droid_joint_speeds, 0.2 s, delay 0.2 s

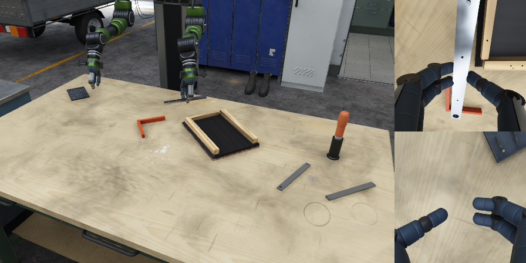R joints -11 4 87 8 -47 159, 574 -127 92, 12 -6 -99, -89 -44 -8, 32, tips 0 -25 129, 12 24 131, -12 24 131. L joints 18 5 90 -11 -59 -151, 541 375 111, 5 -11 -99, 74 67 -4, 14, tips 0 16 144, 12 -15 145, -12 -15 146. Torso joints 727. Base. Camera 1740 956 764, -78 -34 -53, -40 92 0

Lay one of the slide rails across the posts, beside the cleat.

[0.00, 0.00, 0.00, 0.00, 0.00, 0.00, 0.75, 0.000, 0.000, 0.000, 0.000, 0.000, 0.000, 0.000, 0.000, 0.000, 0.36, 0.29, -0.34, 0.11, 0.05, -0.25, 1.00, 0.000, 0.000, 0.000, 0.000, 0.000, 0.000, 0.000, 0.000, 0.000, 0.000, 0.000, 0.000, 0.00]
